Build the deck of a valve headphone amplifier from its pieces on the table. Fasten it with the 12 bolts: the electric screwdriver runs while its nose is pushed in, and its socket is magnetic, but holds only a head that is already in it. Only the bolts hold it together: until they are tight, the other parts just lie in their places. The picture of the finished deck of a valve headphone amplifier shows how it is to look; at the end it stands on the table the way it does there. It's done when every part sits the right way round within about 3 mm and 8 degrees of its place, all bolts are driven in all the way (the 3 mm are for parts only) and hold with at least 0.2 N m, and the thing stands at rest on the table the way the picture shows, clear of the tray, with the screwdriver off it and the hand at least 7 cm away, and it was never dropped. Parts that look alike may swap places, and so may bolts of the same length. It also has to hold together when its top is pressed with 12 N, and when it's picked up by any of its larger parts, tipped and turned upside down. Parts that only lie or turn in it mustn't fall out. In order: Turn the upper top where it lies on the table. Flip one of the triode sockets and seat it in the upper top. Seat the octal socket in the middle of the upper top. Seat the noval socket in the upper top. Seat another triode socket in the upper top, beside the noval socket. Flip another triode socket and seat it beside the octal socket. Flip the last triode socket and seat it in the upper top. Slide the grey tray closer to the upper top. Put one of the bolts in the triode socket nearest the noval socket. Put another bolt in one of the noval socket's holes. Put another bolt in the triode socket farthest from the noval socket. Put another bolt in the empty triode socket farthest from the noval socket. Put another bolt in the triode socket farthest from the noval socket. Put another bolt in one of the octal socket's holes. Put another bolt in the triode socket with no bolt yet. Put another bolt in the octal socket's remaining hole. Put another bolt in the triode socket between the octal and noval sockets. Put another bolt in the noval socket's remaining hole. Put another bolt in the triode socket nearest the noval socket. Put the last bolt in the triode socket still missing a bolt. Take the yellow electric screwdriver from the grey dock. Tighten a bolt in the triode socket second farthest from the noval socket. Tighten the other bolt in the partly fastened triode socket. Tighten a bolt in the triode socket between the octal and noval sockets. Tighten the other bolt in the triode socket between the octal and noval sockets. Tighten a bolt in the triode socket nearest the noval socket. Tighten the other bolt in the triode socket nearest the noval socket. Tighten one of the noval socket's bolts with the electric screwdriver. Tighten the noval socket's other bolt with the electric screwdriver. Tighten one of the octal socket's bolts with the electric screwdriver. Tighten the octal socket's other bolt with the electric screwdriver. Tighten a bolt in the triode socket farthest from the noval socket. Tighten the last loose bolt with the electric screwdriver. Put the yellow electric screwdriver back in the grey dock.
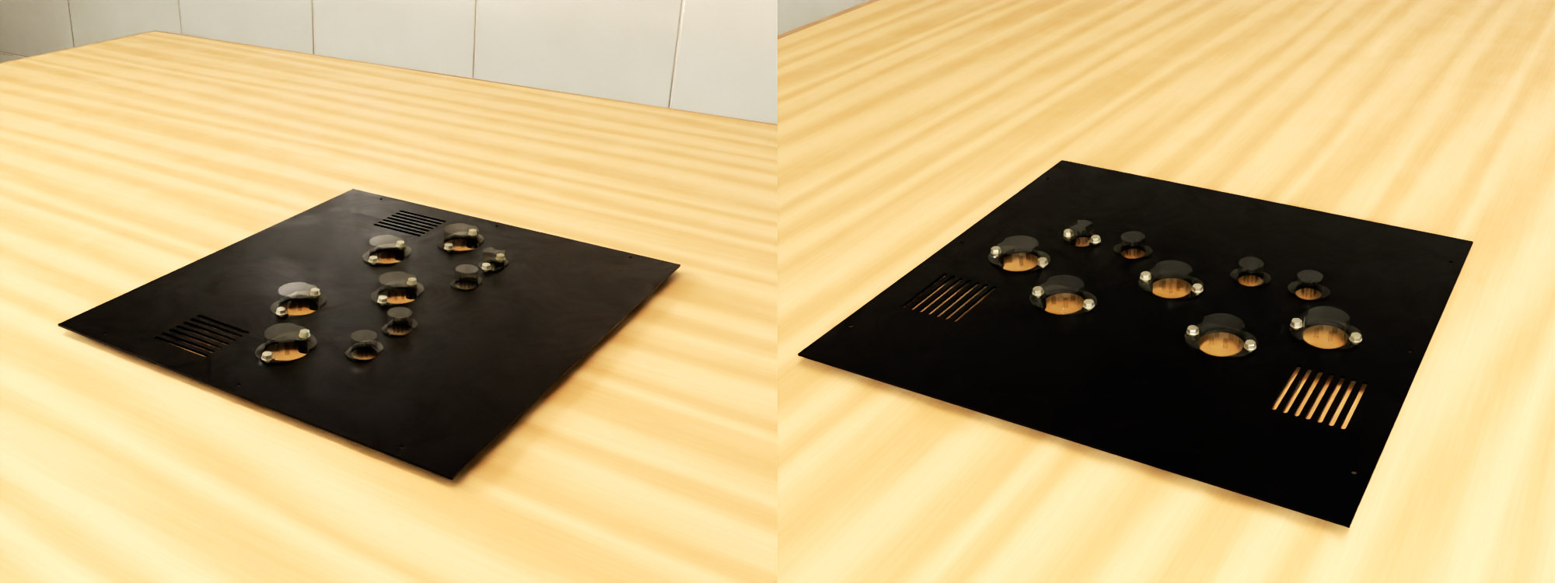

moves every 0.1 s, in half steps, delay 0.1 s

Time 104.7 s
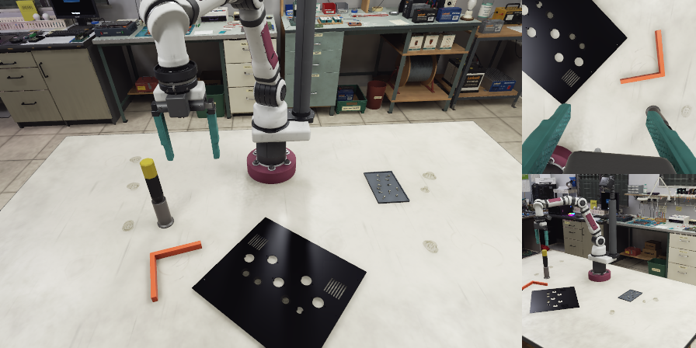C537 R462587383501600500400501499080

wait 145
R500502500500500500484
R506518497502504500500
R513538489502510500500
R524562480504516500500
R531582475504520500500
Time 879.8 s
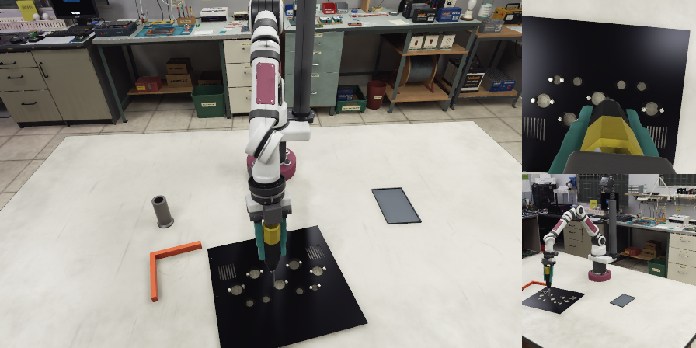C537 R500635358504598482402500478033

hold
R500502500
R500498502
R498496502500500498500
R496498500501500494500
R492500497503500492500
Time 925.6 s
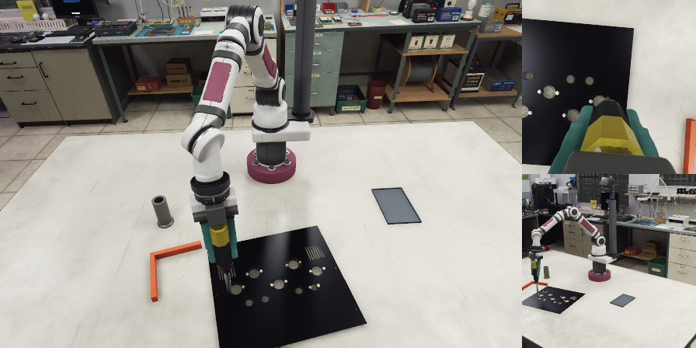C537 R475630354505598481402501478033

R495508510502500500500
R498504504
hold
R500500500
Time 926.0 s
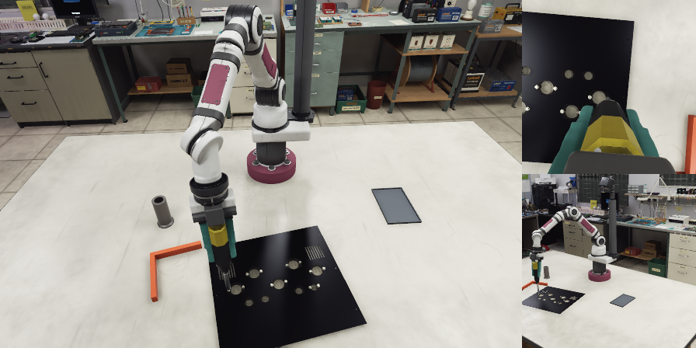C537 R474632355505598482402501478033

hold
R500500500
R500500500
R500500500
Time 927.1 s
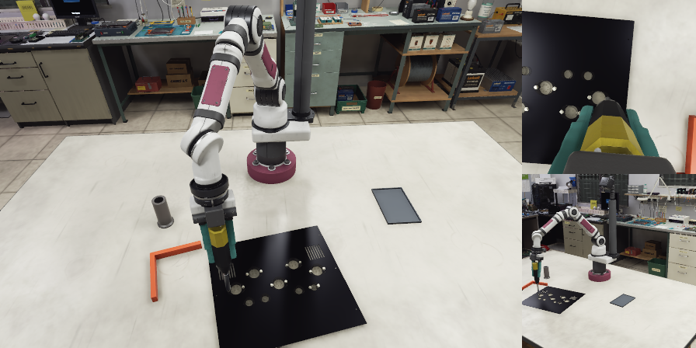C537 R474633355505598482402501478033

R500510500
hold
hold
R500506502
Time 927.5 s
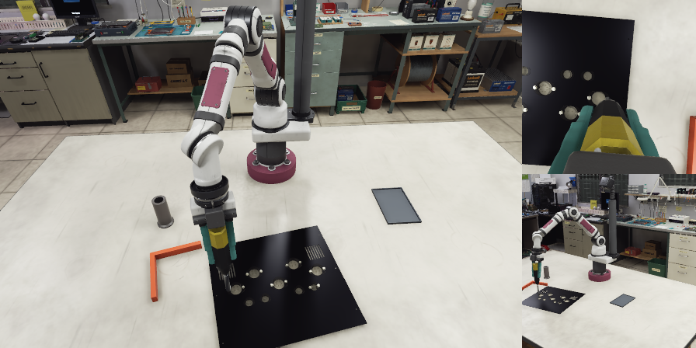C537 R474633355505598482402501478033

hold
R502506502
hold
hold
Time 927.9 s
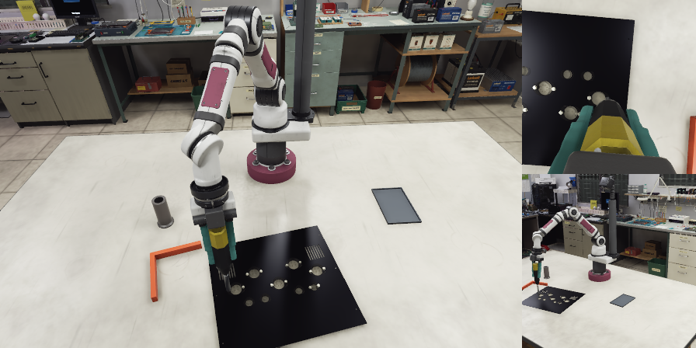C537 R474634355505598481402501478033

R500506500
hold
hold
R500506502
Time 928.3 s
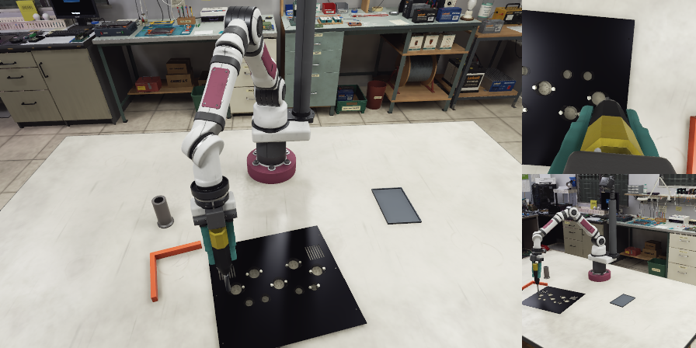C537 R474634355505598482402501478033

hold
hold
hold
R500506502
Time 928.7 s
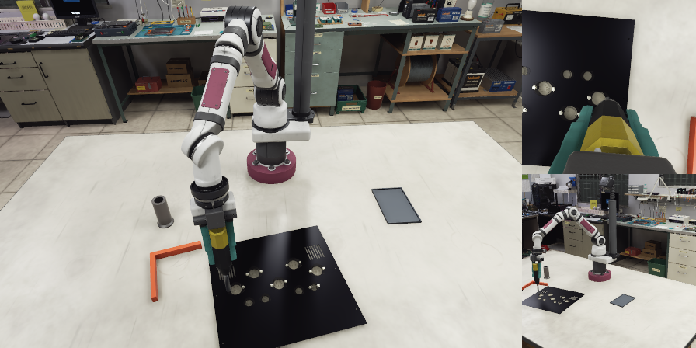C537 R474634355505598481402501478033

hold
hold
hold
hold
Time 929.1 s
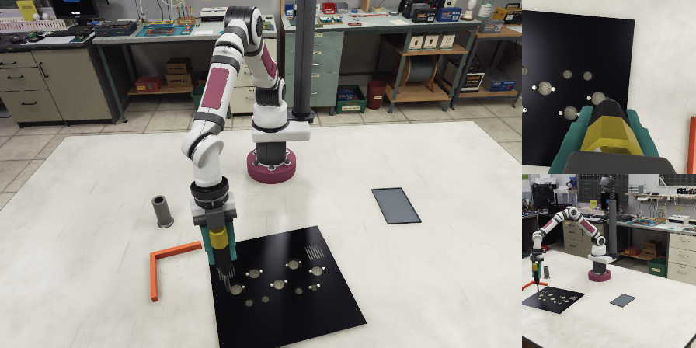C537 R474634355505598481402501478033

hold
hold
R500506502
hold
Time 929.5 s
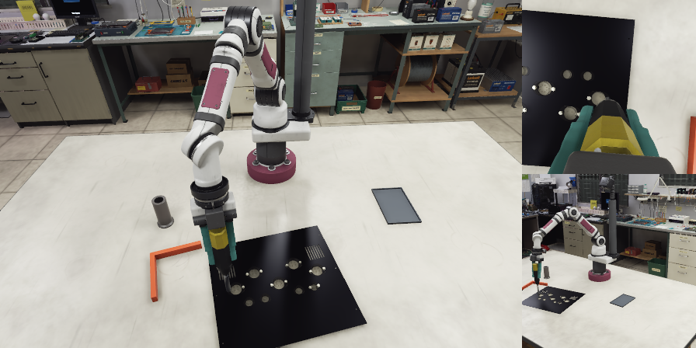C537 R474634355505598481402501478033

R502506500
hold
hold
R500506502500500500500
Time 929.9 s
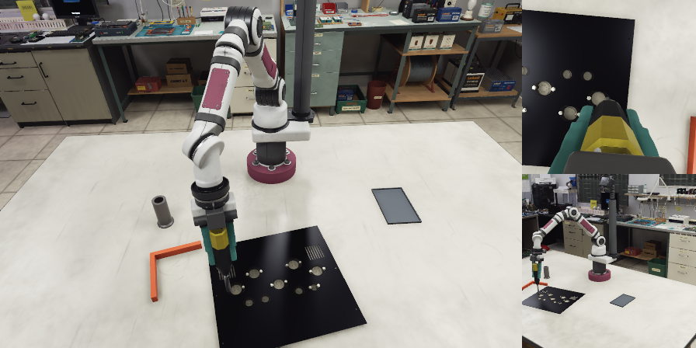C537 R474634355505598482402500478033

hold
hold
hold
hold
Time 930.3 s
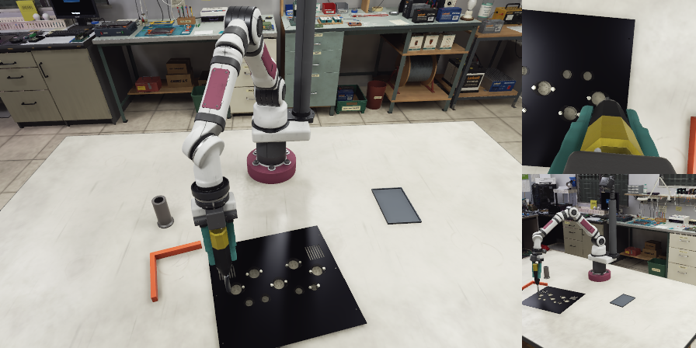C537 R474634355505598481402500478033

hold
hold
hold
hold
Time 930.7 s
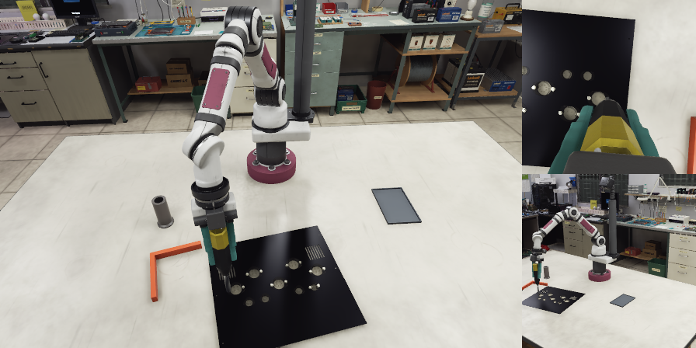C537 R474634355505598481403500477033

hold
hold
hold
hold
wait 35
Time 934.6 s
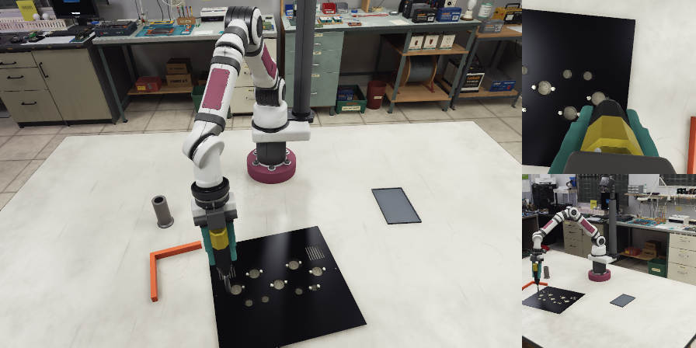C537 R474634355505598481402500478033

hold
hold
hold
hold
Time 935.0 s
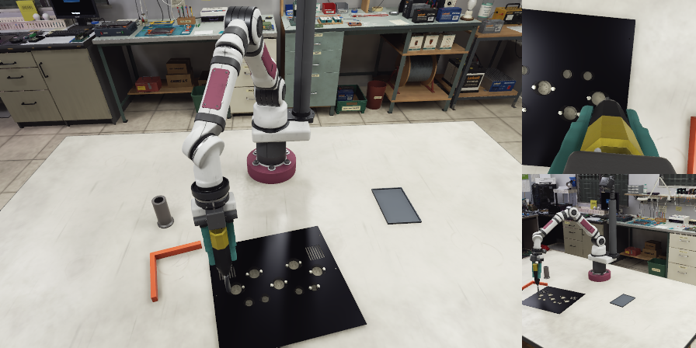C537 R474634355505598481402500478033

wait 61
R500504500
R500498500
R500494500
R498496500500500498500
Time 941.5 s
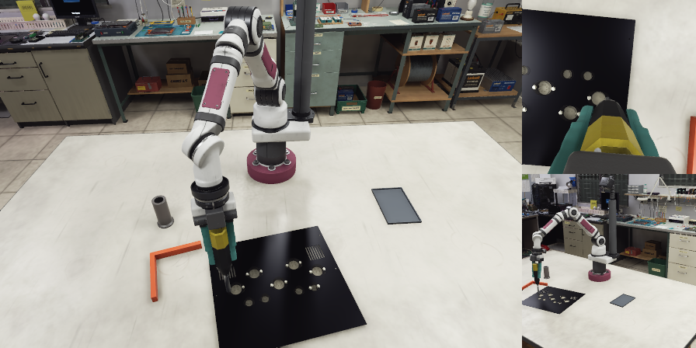C537 R474634355505598482402501478033

R494498497503500494500
R488498497503500488500
R484498496503500486500
R484498496501500486500
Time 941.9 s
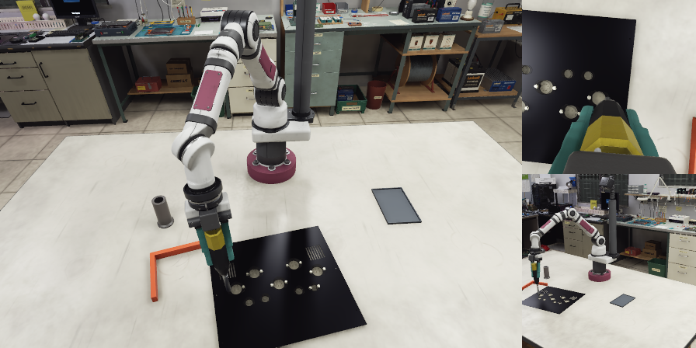C537 R472634355510598484403507478033

R482500496501500486500
R482500496503502486500
R482500496503502486500
R482500494501500486500
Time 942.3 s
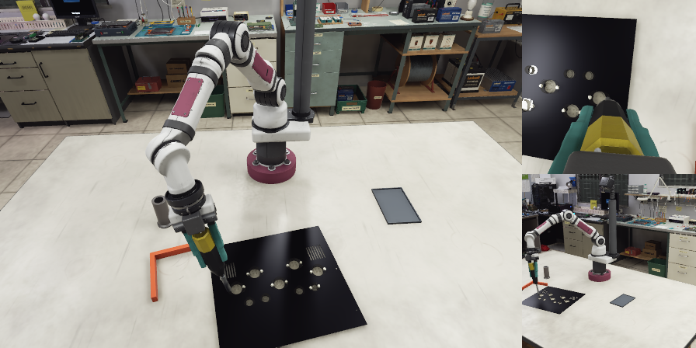C537 R469634354521597486404518478033

R482500494501500486500
R482500494501500486500
R482500496501502486500
R482502496501502486500
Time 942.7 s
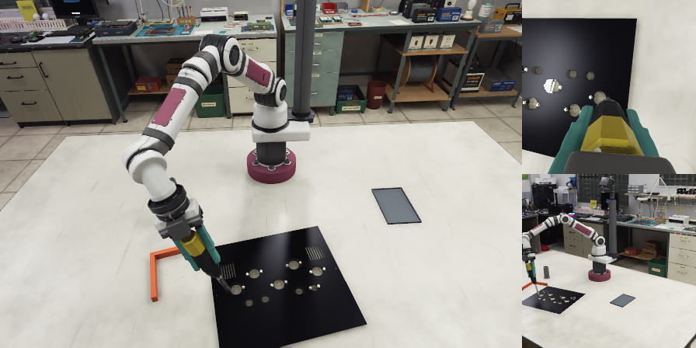C537 R466635353532594488407529478033

R482502496503500486500
R482502494503500486500
R482502494503500488500
R488504497501500490500
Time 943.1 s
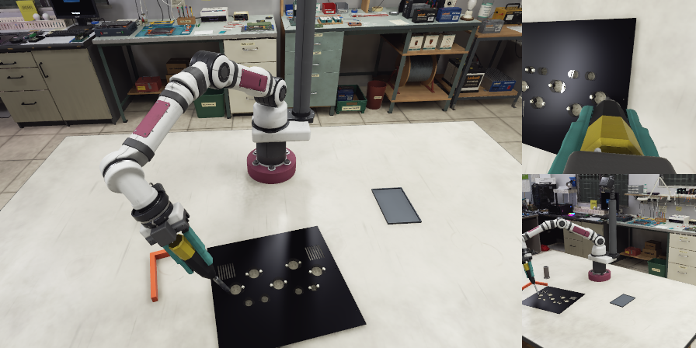C537 R462636352541591490410539480033

R492500499501500494500
R494494497
R496490498500500504500
R504486500497500508500
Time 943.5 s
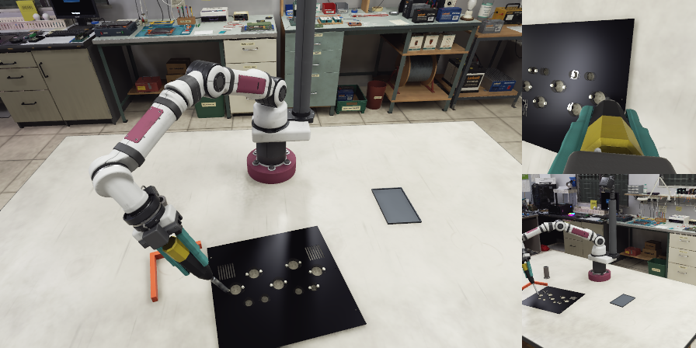C537 R461635352544589491411542480033

R508478503497500512500
R503464506
R492454517502502504500
R474454544504508504500
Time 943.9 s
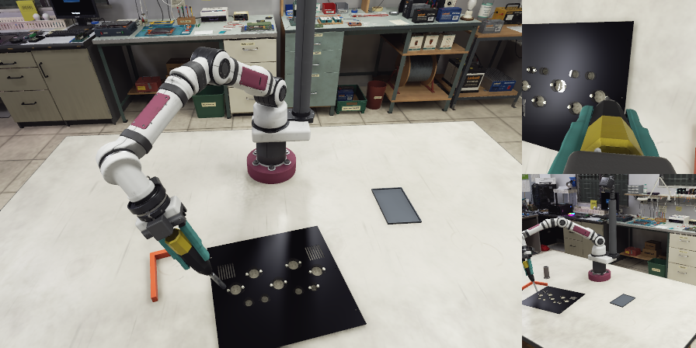C537 R461630353538592489409536479033

R457458570505512509500
R446462585505514511500
R441464591505516513500
R437464594503518514500
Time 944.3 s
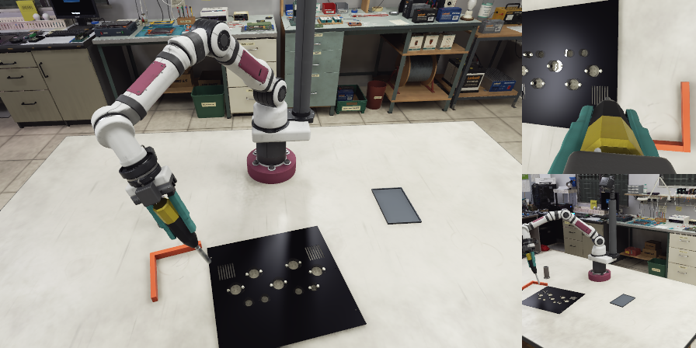C537 R452622367532594488405530488033

R437464596503518514500
R439466597502518516500
R443468597502518516500
R443468595500518518500
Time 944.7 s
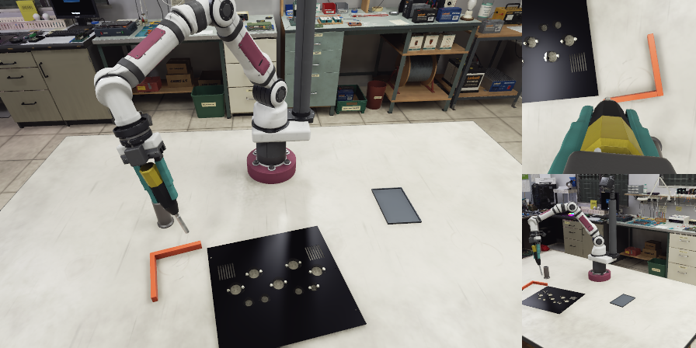C537 R440616386519597484402520501033

R441468593500520518500
R439470591500522520500
R441482587500520520500
R455522568500514516500
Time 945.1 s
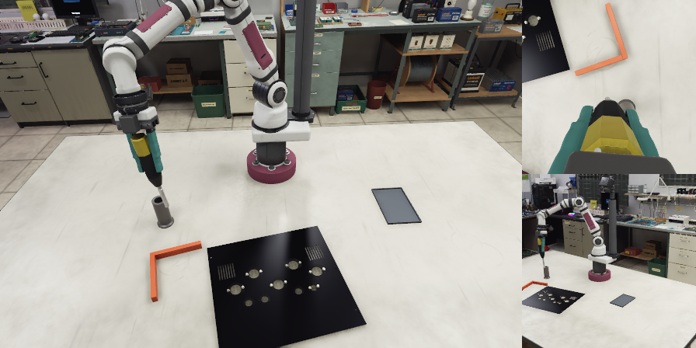C537 R428610405504598481401507515033

R472562546501510510500
R486588523
R500500500500500500500
hold
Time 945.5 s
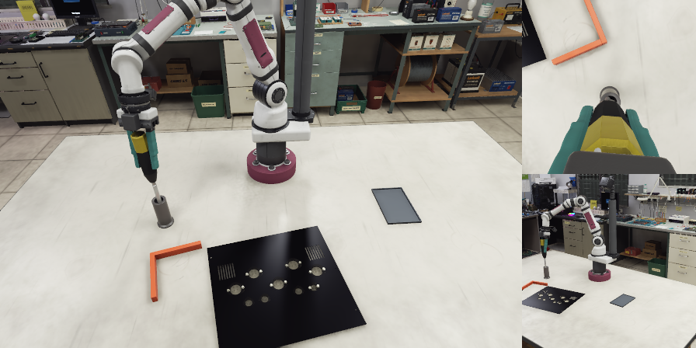C537 R424615412497598481402501520033

hold
hold
hold
R500496500
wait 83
R500492500
R500486500
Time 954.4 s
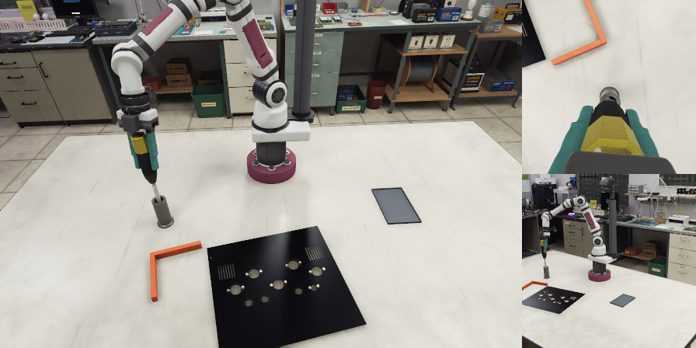C537 R423615412497598481402501520033

R500484502
R498486504
R495490506502500502500
R495494506
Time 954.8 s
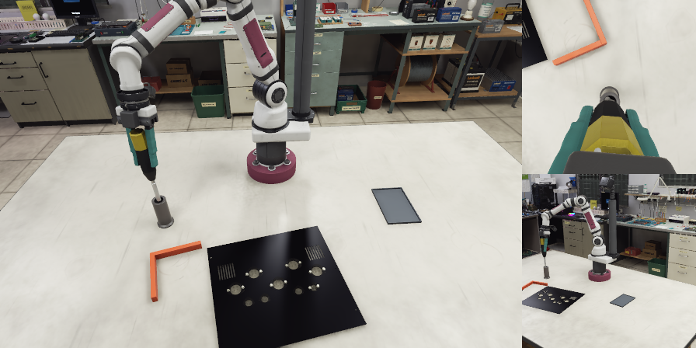C537 R423613412497598480402501520033

R497498506
hold
hold
hold
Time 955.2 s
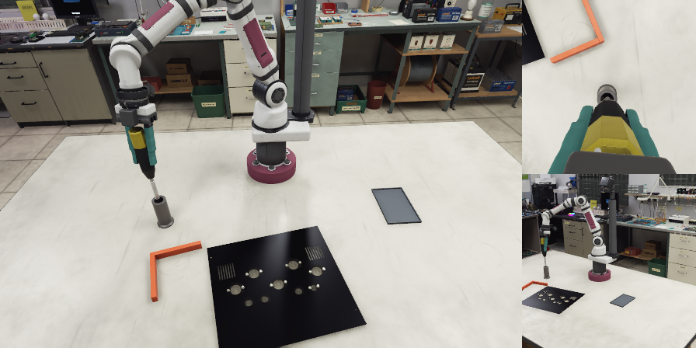C537 R422612413496598481402500520033

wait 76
R500500500
R500504500
R500510500
R500510500
R500510500
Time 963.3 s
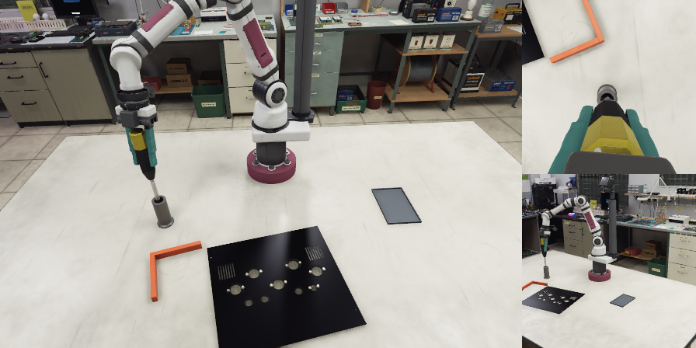C537 R422613413496598481402500520033

R500510500
R500510500
R500510500
R500510500
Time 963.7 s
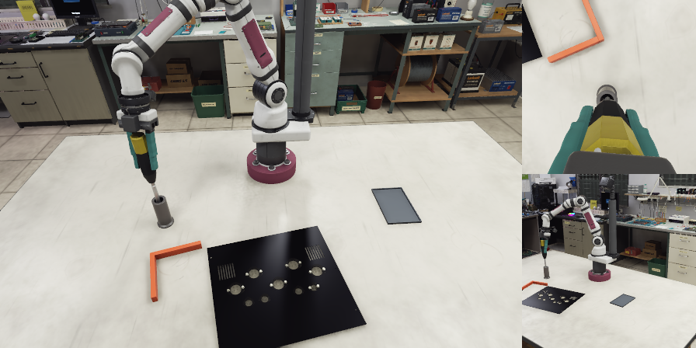C537 R422616413496598481402500520033

R500508498
R500508498
R500510500
R500510500
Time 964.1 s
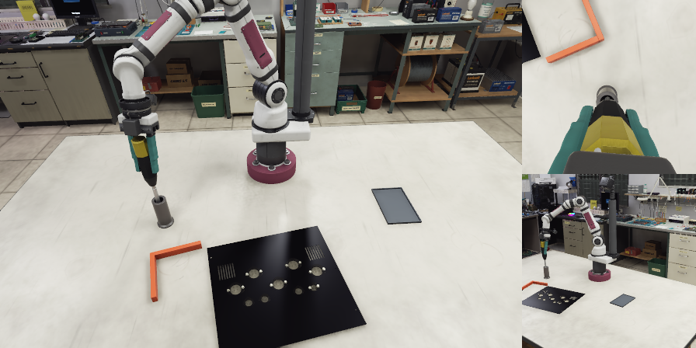C537 R422618413496598481402500520033

R500510500
R500510500
R500510500
R500508500
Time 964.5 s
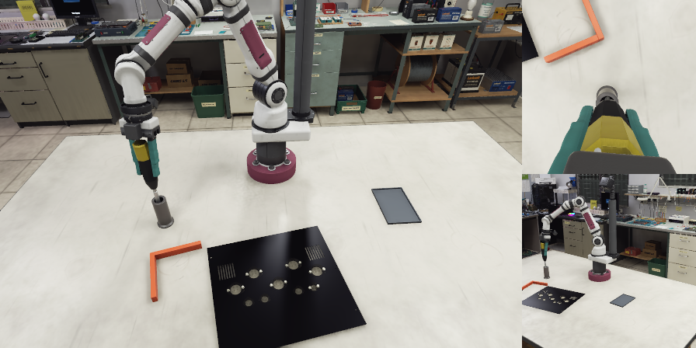C537 R422621413496598481402500520033

R502508500
R502510500
R500510500
R500510500
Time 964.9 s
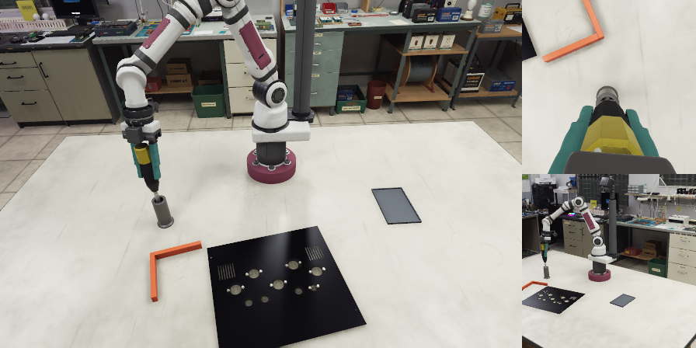C537 R422624412496598481402500520033

R500510502
R500510502
R500508500
R502508500
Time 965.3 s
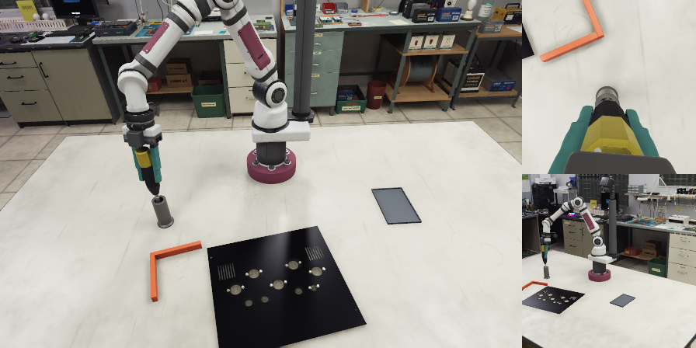C537 R422626413496598481402500520033

R500510500
R500510502
R500510502
R500510500
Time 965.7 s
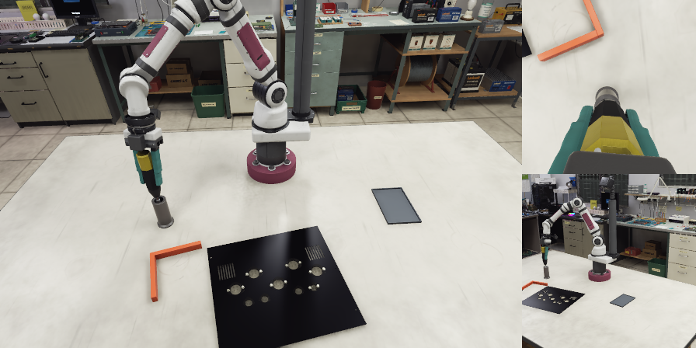C537 R422629413496598481402500520033

R500510500
R500510500
R500510502
R500510502
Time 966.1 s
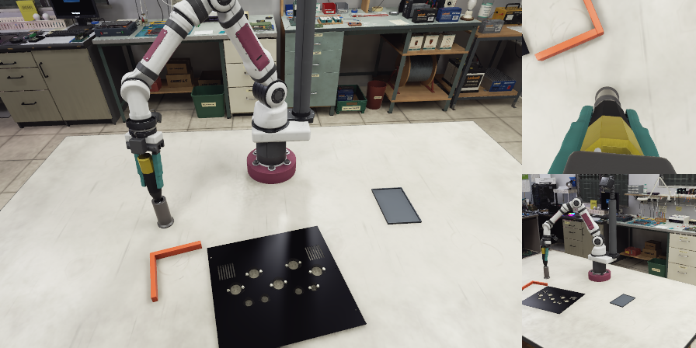C537 R422631413496598481402500520033

R500510502
R500510500
R500510500
R500508500
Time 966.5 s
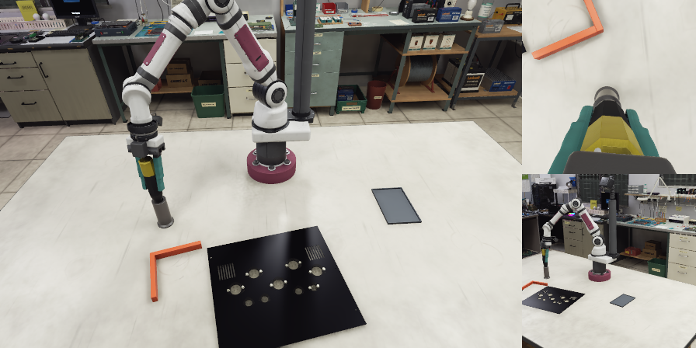C537 R422634413496598481402500520033

R500506500
hold
hold
hold
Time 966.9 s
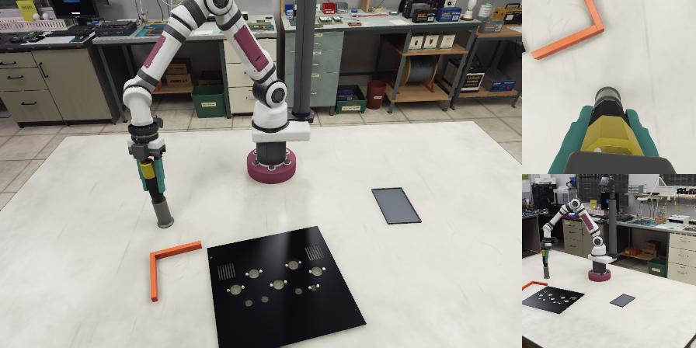C537 R423635413497598481402501520033

hold
hold
hold
hold
hold
R498502500500500500500
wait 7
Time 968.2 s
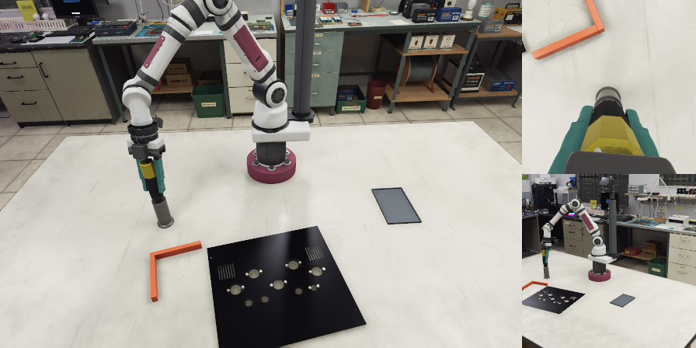C537 R423635413497598481402501521033

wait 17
R498504500500500502529
hold
hold
hold
hold
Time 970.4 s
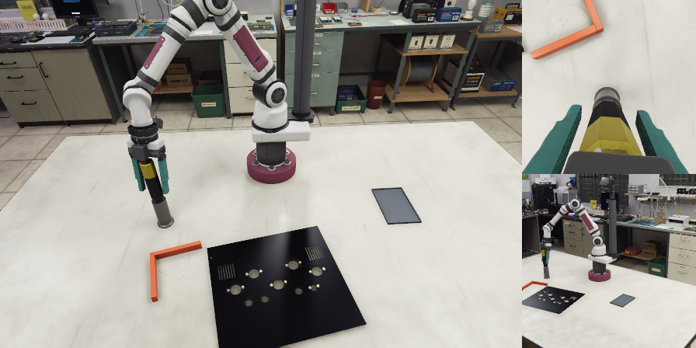C537 R422635413497598481402501521062

R503494508
R504488518
R507484531
R508482541
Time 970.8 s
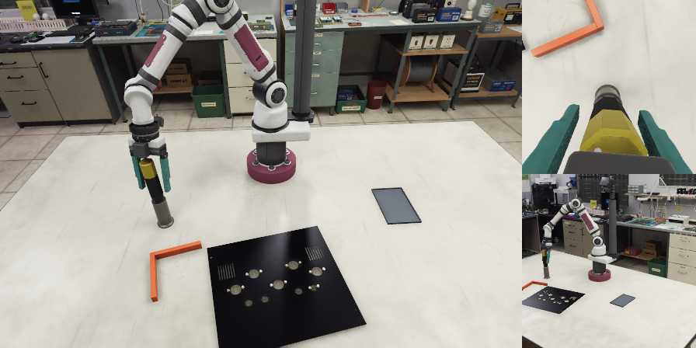C537 R423634415496598481402500520062

R511478551
R513476557
R513476555502500498500
R511478549
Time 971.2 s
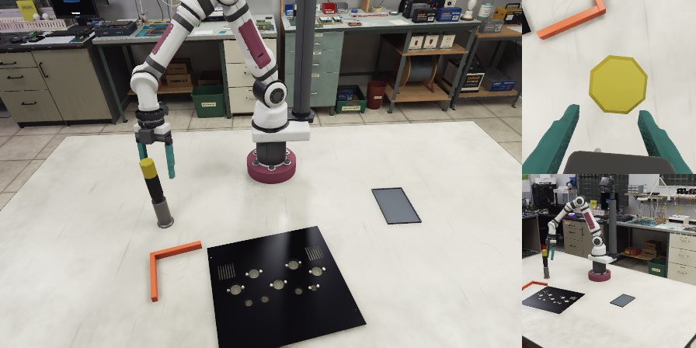C537 R425630424496598480402500521062

R510482539
R507486531
R504492518
hold
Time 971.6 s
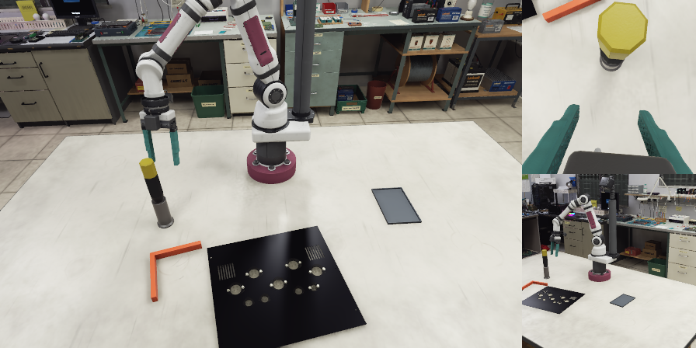C537 R427626433497598481402501521062

R500500500
hold
hold
hold
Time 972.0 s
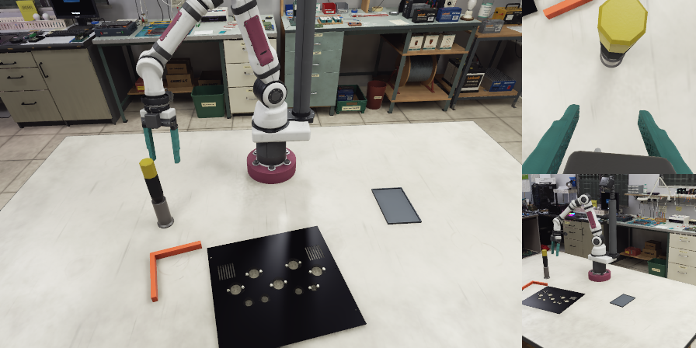C537 R427626434497598481402501520062

hold
hold
hold
hold
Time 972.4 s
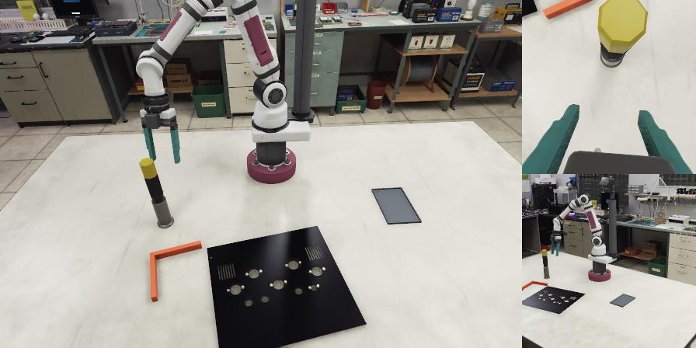C537 R427626434497598482402501520062

hold
hold
hold
hold
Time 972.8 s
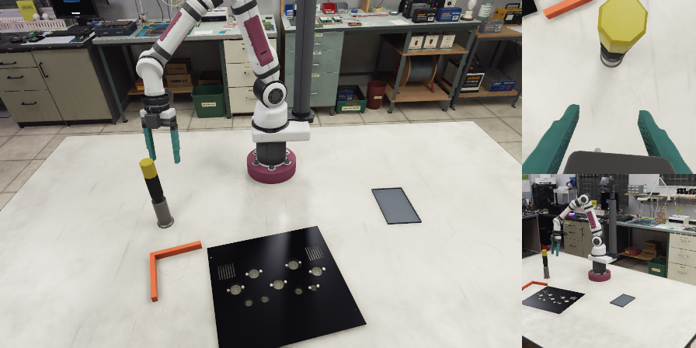C537 R427626434497598482402501520062

done
